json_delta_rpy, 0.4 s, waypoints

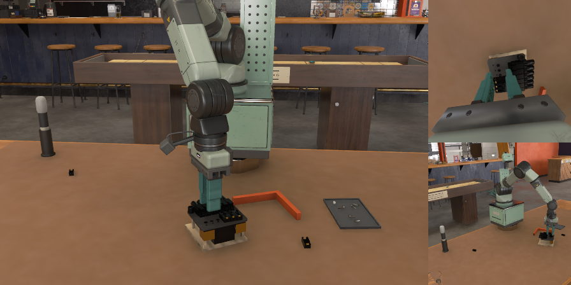R 485 -13 101, 0 -1 -100, -87 -50 0, 28. Camera 1282 79 502, -94 -10 -32, -10 99 0

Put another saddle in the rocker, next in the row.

{"arm": {"position": {"x": 2.5, "y": 7.7, "z": -14.9}, "rotation": {"roll": 0.2, "pitch": -0.5, "yaw": 0.1}, "grip": 0.19}}
